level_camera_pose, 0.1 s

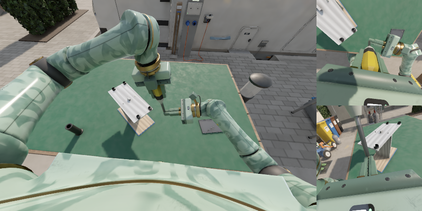R 40 453 254, -94 33 9, 9 0 100, 2. L 2 315 256, 21 98 -1, 97 -21 -8, 33. Base. Head 5 57. Camera 677, 0 84 55, 100 0 0
R510613313406533509509500600002 L500579314521598499597479492033 B500500500 E500500

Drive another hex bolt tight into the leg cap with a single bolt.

R510613313406533509509500600000 L500579314521598499597479492000
